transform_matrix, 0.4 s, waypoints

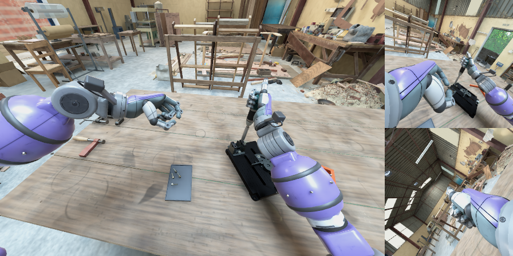R 650 -90 301, 64 76 15, 75 -65 13, 0, tips 54 100 78, 22 35 61, 5 32 59, -12 29 55. L 448 101 287, -14 -81 -58, -98 21 -6, 4, tips 18 -33 106, 18 -62 108, 6 -43 74, -10 -40 66. Base. Head 10 42. Camera 182 15 515, 73 13 -67, 18 -98 0
right matrix: -0.193 0.746 0.637 0.650 -0.026 -0.653 0.757 -0.090 0.981 0.129 0.145 0.301; gripper: 0.000; thumb: 0.054 0.100 0.078; index: 0.022 0.035 0.061; middle: 0.005 0.032 0.059; ring: -0.012 0.029 0.055
left matrix: -0.169 -0.976 -0.139 0.448 -0.553 0.211 -0.806 0.101 0.816 -0.060 -0.575 0.287; gripper: 0.004; thumb: 0.018 -0.033 0.106; index: 0.018 -0.062 0.108; middle: 0.006 -0.043 0.074; ring: -0.010 -0.040 0.066
base: 0.000 0.000 0.000
head: 0.178 0.734

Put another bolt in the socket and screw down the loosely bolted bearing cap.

right matrix: -0.190 0.746 0.638 0.649 -0.023 -0.653 0.757 -0.090 0.981 0.130 0.141 0.299; index: 0.022 0.038 0.060; middle: 0.005 0.036 0.056; ring: -0.011 0.032 0.053
left matrix: -0.170 -0.976 -0.139 0.447 -0.553 0.211 -0.806 0.101 0.816 -0.060 -0.575 0.287; gripper: 0.005; index: 0.018 -0.061 0.108; middle: 0.006 -0.043 0.073; ring: -0.010 -0.041 0.066
